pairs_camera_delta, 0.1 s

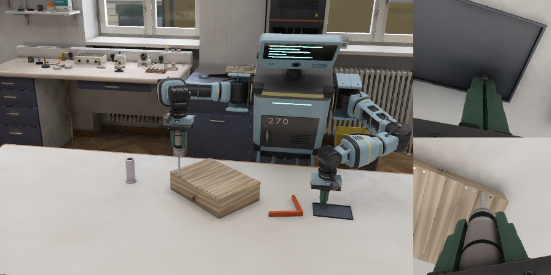R -111 29 1732, -2 94 34, -97 -10 23, 32. L 462 259 1719, 0 90 43, -99 -6 13, 2. Base. Camera 1643, 1 -93 -37

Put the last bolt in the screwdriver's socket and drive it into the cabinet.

R: position x=+0 y=+4 z=+2 rotation rx=+0.0 ry=+0.1 rz=-0.2 grip=-32 | L: position x=-4 y=-16 z=-7 rotation rx=+0.5 ry=+3.1 rz=+4.5 grip=-2 | base forward=+0 left=+0 turn_left=+0.0
